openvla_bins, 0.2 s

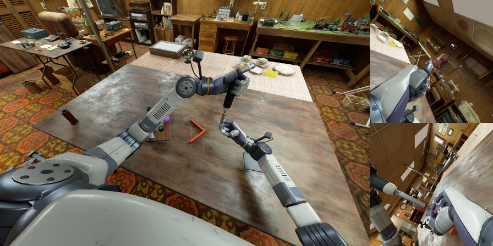R 159 19 617, -98 -13 -16, -1 -76 65, 0, tips 19 41 106, 19 54 107, 7 45 63, -10 43 56, -22 41 51. L 222 -108 407, 80 48 -35, -60 64 -48, 0, tips 54 -100 78, 23 -37 61, 5 -31 62, -11 -28 58, -28 -41 72. Base. Head 22 49. Camera 655, 0 -65 -76

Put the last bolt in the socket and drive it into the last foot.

128 128 128 128 128 128 1 128 128 128 128 127 127 128 128 128 128 128 128 128 128 128 128 128 128 128 128 128 0 128 128 128 128 128 128 128 128 128 128 128 128 128 128 128 128 129 128 128 128
